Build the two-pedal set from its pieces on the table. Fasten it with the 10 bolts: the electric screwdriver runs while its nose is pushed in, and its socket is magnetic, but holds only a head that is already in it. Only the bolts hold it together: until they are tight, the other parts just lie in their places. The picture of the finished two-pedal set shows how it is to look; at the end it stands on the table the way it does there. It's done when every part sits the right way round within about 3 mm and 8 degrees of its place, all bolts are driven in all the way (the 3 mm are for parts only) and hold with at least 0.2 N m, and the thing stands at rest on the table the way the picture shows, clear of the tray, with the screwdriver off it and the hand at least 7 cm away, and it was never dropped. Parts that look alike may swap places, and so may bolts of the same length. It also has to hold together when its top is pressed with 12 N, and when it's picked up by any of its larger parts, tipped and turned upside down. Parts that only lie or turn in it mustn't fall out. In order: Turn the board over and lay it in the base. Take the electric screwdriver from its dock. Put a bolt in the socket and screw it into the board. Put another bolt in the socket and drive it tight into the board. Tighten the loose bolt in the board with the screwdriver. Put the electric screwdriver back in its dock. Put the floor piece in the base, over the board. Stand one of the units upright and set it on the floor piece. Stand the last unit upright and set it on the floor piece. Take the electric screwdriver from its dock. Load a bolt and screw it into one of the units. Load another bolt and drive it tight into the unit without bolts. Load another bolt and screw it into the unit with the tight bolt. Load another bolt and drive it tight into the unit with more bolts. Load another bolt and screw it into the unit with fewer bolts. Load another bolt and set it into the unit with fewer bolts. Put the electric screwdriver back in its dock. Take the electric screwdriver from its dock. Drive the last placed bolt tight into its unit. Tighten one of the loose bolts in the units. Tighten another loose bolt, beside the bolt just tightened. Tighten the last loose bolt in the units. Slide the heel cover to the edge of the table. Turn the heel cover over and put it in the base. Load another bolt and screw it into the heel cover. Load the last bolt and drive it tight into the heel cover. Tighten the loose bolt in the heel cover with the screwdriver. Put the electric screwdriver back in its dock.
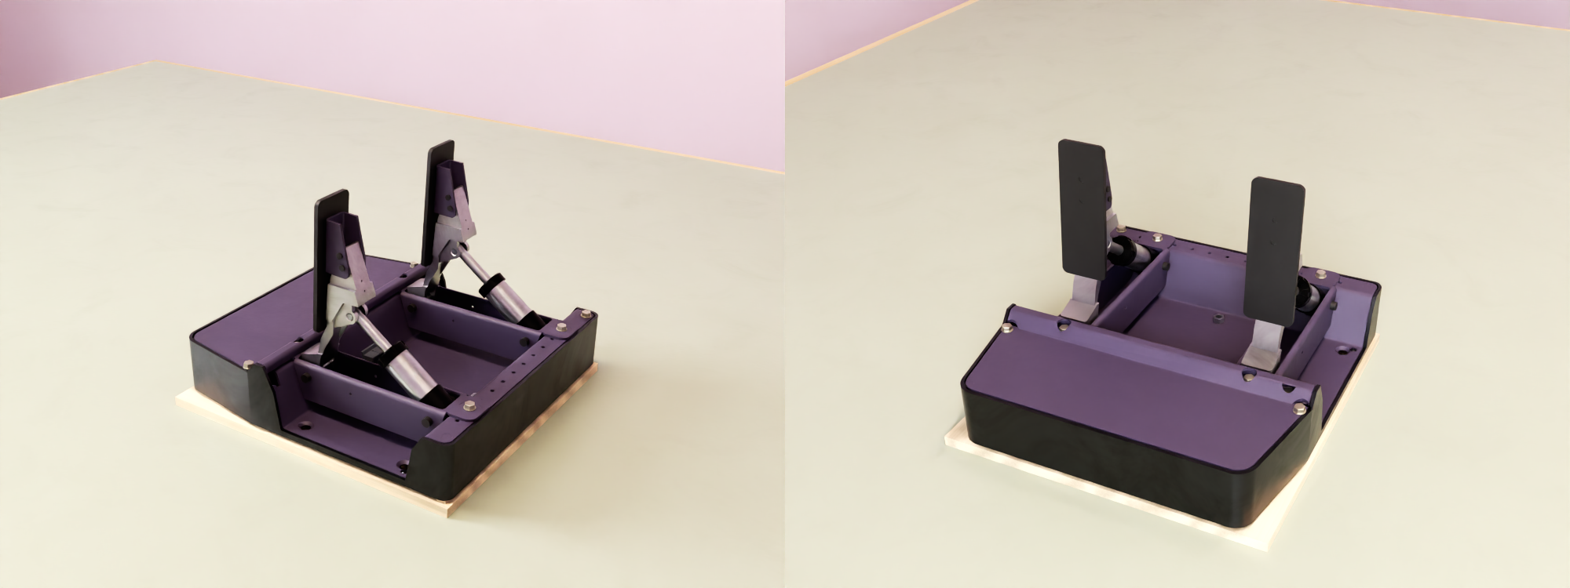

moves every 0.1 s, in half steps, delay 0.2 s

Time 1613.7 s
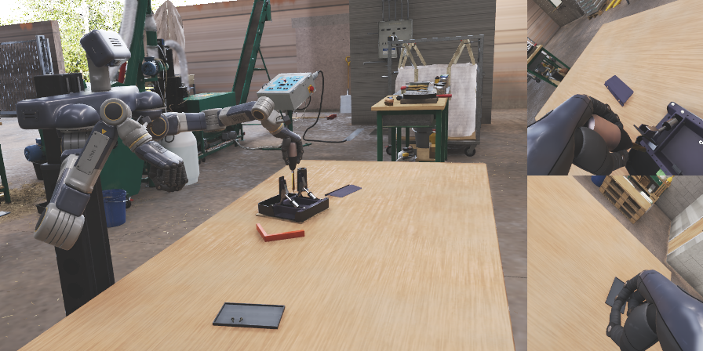C514 R439583554499600500597501477000t518542606i520551607m506545562r490543556l478542551e375593532 L522601716499600499420499440027t514476624i523434625m506434625r490457556l478458551e446563756

hold
hold
hold
hold
hold
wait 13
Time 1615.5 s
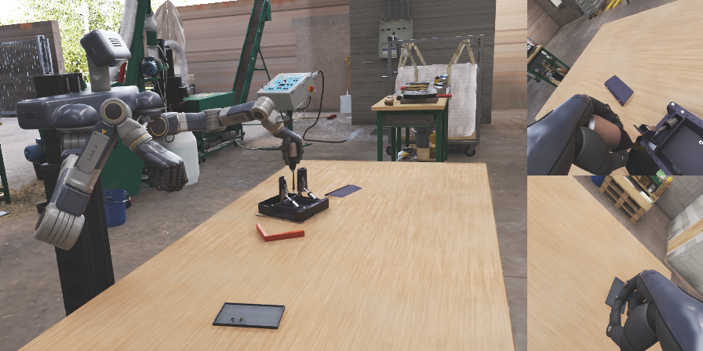C514 R439583554499600500597501477000t518542606i520551607m506545562r490543556l478542551e375593532 L522601716499600499420499440027t514476624i523434625m506434625r490457556l478458551e446563756

hold
hold
hold
hold
hold
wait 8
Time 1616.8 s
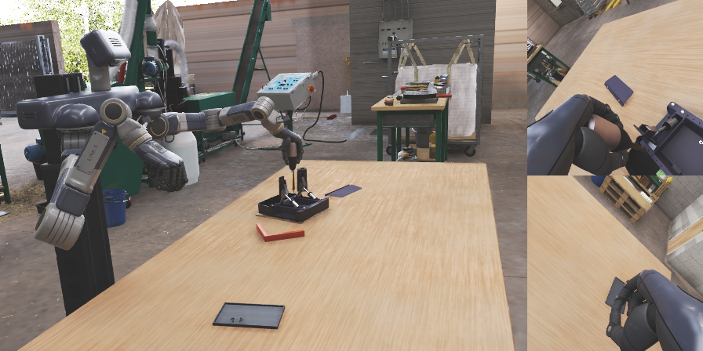C514 R439583554499600500597501477000t518542606i520551607m506545562r490543556l478542551e375593532 L522601716499600499420499440027t514476624i523434625m506434625r490457556l478458551e446563756

hold
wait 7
Lt503480494
hold
hold
hold
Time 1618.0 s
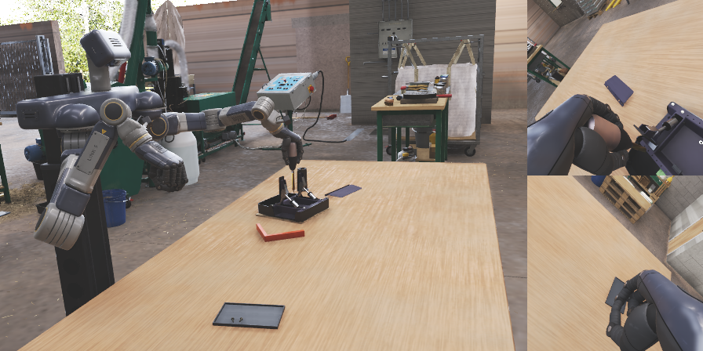C514 R439583554499600500597501477000t518542606i520551607m506545562r490543556l478542551e375593532 L522601716499600499420499440027t514476624i523434625m506434625r490457556l478458551e446563756

hold
Lt502480495
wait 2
L497498501
L498504499i499511496
L501508498
L501508498m500508498
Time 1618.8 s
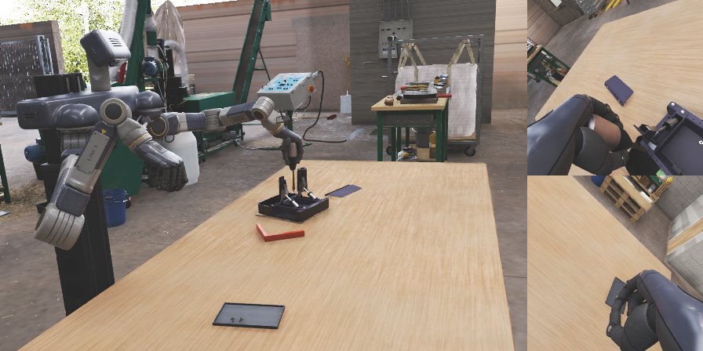C514 R439583554499600500597501477000t518542606i520551607m506545562r490543556l478542551e375593532 L522601716499600499420499440027t514476624i523434625m506434625r490457556l478458551e446563756

L497508501
L496506501
L497504501m500508497
L497502501
L497500501
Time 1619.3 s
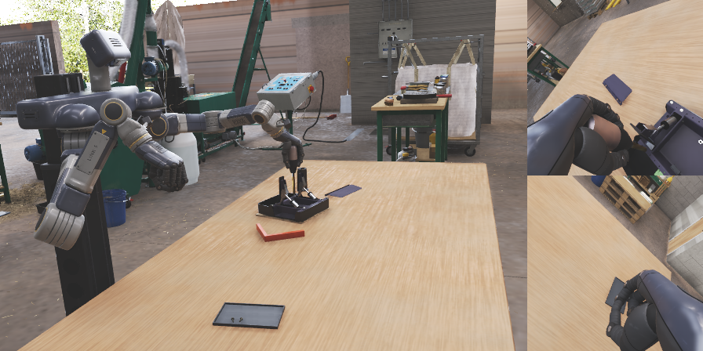C514 R439583554499600500597501477000t518542606i520551607m506545562r490543556l478542551e375593532 L522605716499600499420499440027t514476624i524434625m506434626r490457556l478458551e445565756

L498500499
L498502499
hold
Li498510497
hold
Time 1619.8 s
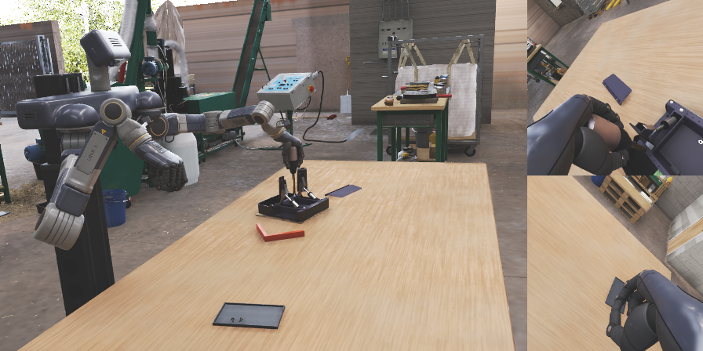C514 R439583554499600500597501477000t518542606i520551607m506545562r490543556l478542551e375593532 L522605716499600499420499440026t514476624i524434625m506434625r490457556l478458551e445565756

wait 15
L497500503
hold
hold
L496500501
L495500502
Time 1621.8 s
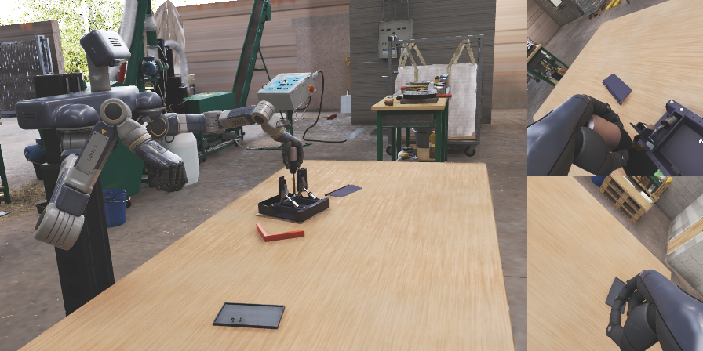C514 R439583554499600500597501477000t518542606i520551607m506545562r490543556l478542551e375593532 L522605716499600499420499440026t515476624i524434625m506434625r490457556l478458551e445565756

Lt501480494
L497500503
hold
L497496501
L496494501
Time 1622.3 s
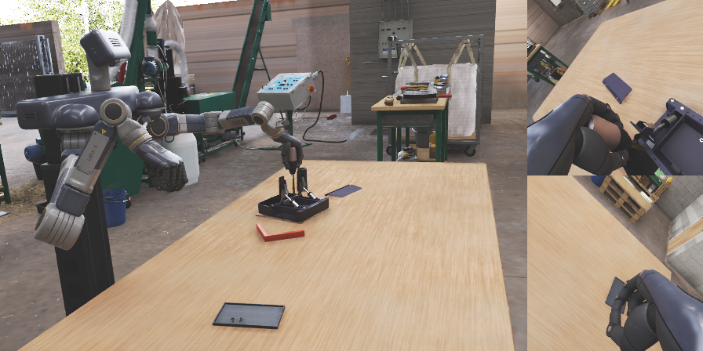C514 R439583554499600500597501477000t518542606i520551607m506545562r490543556l478542551e375593532 L521606716499600499420499440027t514476624i524434625m506434625r490457556l478458551e445566756

hold
hold
L501496498
hold
L501498498
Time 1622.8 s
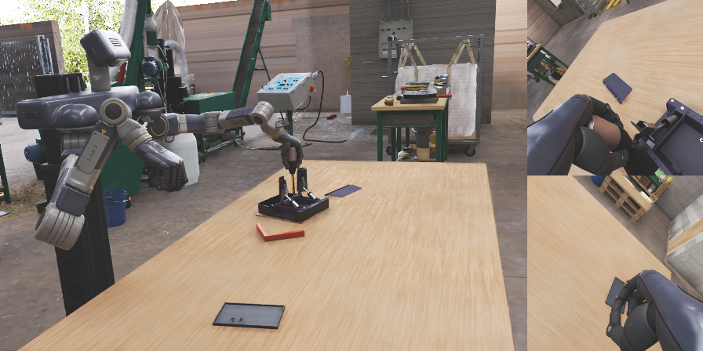C514 R439583554499600500597501477000t518542606i520551607m506545562r490543556l478542551e375593532 L521605716499600499420499440027t514476624i524434625m506434625r490457556l478458551e445566756

hold
hold
hold
hold
hold
hold
hold
Lt502480494
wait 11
L498498499
hold
L498500499
L497500501
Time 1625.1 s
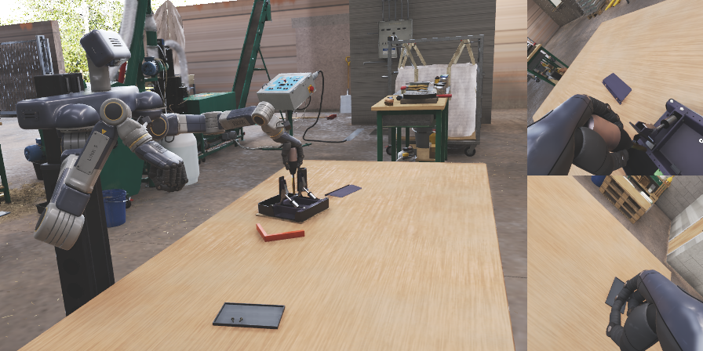C514 R439583554499600500597501477000t518542606i520551607m506545562r490543556l478542551e375593532 L522606716499600499420499440027t514476624i524434625m506434625r490457556l478458551e445566756

L497500501
hold
Lt503480495
hold
hold
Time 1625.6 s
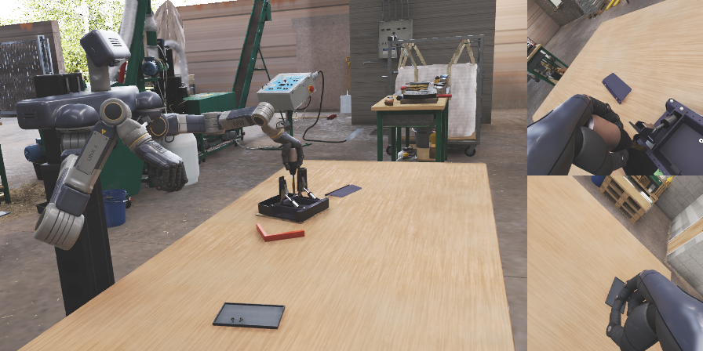C514 R439583554499600500597501477000t518542606i520551607m506545562r490543556l478542551e375593532 L522606716499600499420499440026t514476624i524434625m506434625r490457556l478458551e445566756

hold
hold
hold
hold
hold
hold
hold
Lt502480495
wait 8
Lm500509496
hold
Li498509498
L498500499m500508497
hold
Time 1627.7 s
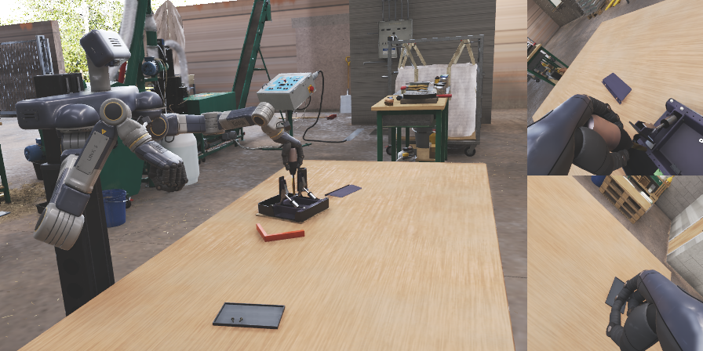C514 R439583554499600500597501477000t518542606i520551607m506545562r490543556l478542551e375593532 L522606716499600499420499440027t515476624i524434625m507434625r490457556l478458551e445566756

Lt501480494
hold
hold
hold
L497500501
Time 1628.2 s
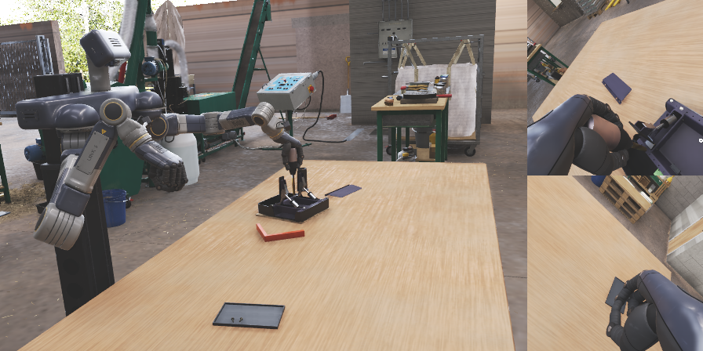C514 R439583554499600500597501477000t518542606i520551607m506545562r490543556l478542551e375593532 L522606716499600499420499440027t514475624i523434625m507434625r490457556l478458551e445566756

hold
Li499510497
hold
hold
hold
Lt502480495
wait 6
L500500500t503480494
L502500501
L504500499m499509497
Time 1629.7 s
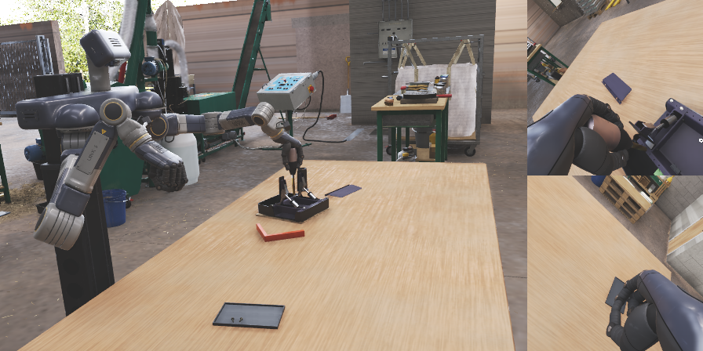C514 R439583554499600500597501477000t518542606i520551607m506545562r490543556l478542551e375593532 L522606716499600499420499440027t514476624i524434625m507434625r490457556l478458551e445566756

L504500499
L504500499
L504498501
L502498501m500508497
L504498499
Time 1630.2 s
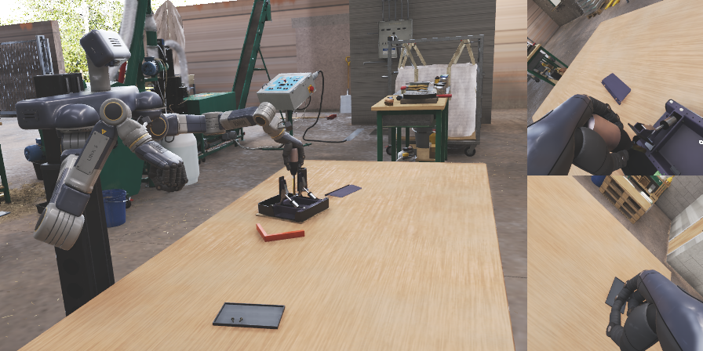C514 R439583554499600500597501477000t518542606i520551607m506545562r490543556l478542551e375593532 L523606716499600500420499440026t514476624i524434625m506434625r490457556l478458551e446566755

L504498499
L504498499
L506498500
L506498500
L506498500i498507498
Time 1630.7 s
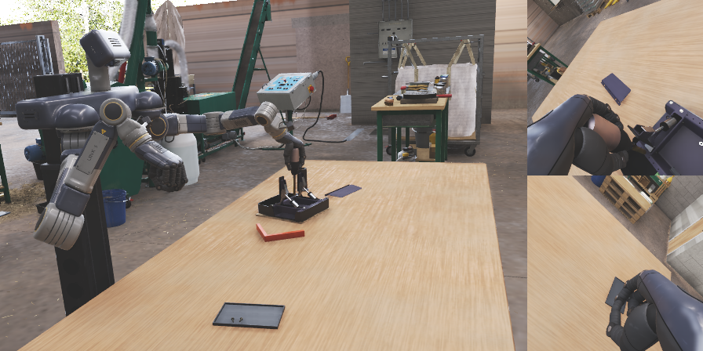C514 R439583554499600500597501477000t518542606i520551607m506545562r490543556l478542551e375593532 L524606716498600499420498440027t513477624i524435625m506435625r490457556l478458551e447566754

hold
L506498500t505478494
L506498500
L506498500
L506498500
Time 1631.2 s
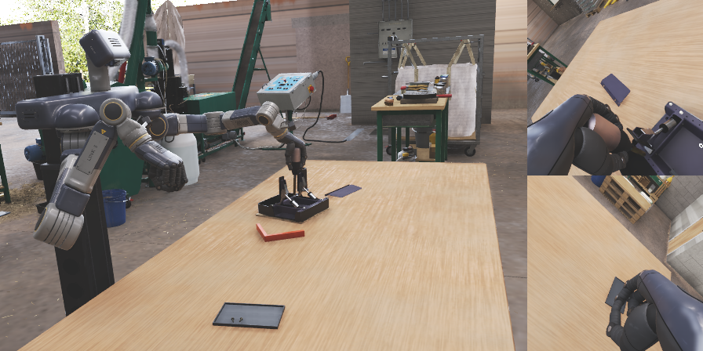C514 R439583554499600500597501477000t518542606i520551607m506545562r490543556l478542551e375593532 L525606716497600499420497440027t513477624i523435625m506435625r490457556l478458551e448566753

L506498500
L506498500
L506498500
L509496499i500506498
L509496499
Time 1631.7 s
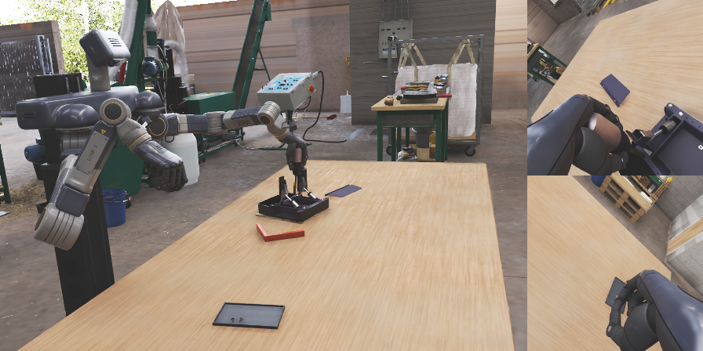C514 R439583554499600500597501477000t518542606i520551607m506545562r490543556l478542551e375593532 L526606715497600499420497440027t513478624i522436625m506435625r490457556l478458551e448566753

L508498501t506477494m500506497
Rt501509495i501492495m500500501 L504498499t503480495i499508498m500508497
Rr500500501 L506498500
Ri501493495 L507498498
Rt501507496i500494496m500500501l500500501 L508498496
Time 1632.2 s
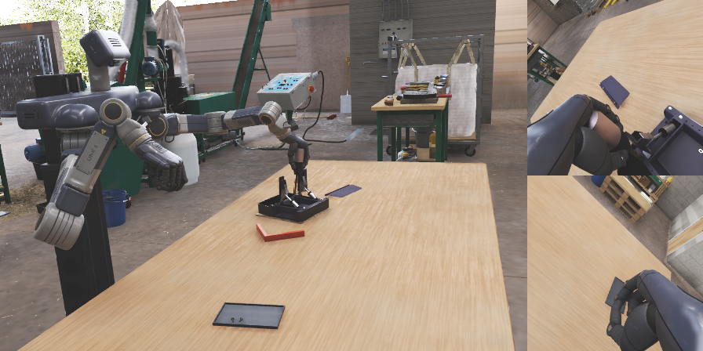C514 R439583554499600500597501477000t518543606i520550607m506545563r490543556l479542551e375593532 L527606715498600499420498440023t513475624i523437625m506436625r490457556l479458551e449566752

Rm500500502r500499501 L508498496i500506498
Rr500499501 L507498498t505478494i500506498m500509496e503494497
Rl500499501 L507498498t505478494
L507498498m500511496
Rt502507496 L507498498i499506499m500510496
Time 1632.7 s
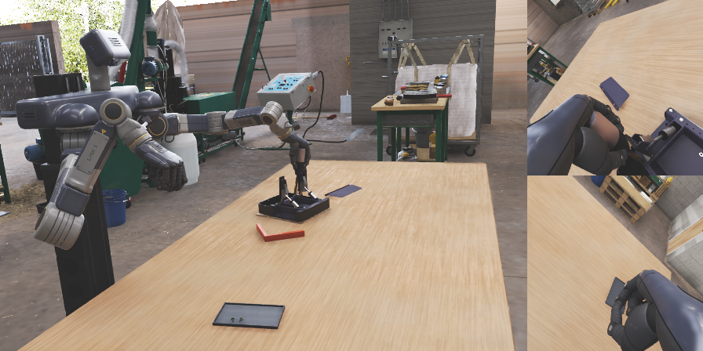C514 R439583554499600500597501477000t517544606i520550607m506545565r490542557l479542552e375593532 L529606715498600499420498440021t514474624i524440624m506436626r490457556l478458551e449565752

Ri501494496 L505500498t500481494m500512495
L505500498
Ri501494497 L507500498t500480494
Rt502505497i499496498 L507500498m499511495
Rt502504498m500499501r500500501 L508498496
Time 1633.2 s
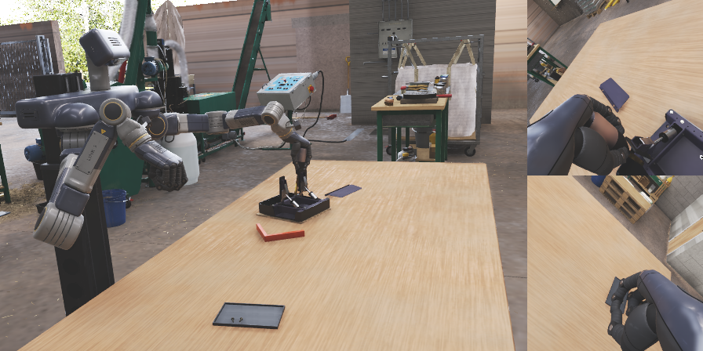C514 R438583554499600500597501477000t517544605i522549606m506545565r490542558l479541553e375593532 L530606715499600499420498440018t515472624i523442624m507436626r490457556l479458551e450565751

Rt502504498i500497498l500500501
Rm500499501 L506500496
Rm500500501r500500501 L505500498
Rt502506497i500494497 L511498493t500478493i497510497m500515494l500500499
Rt502506497 L506504496
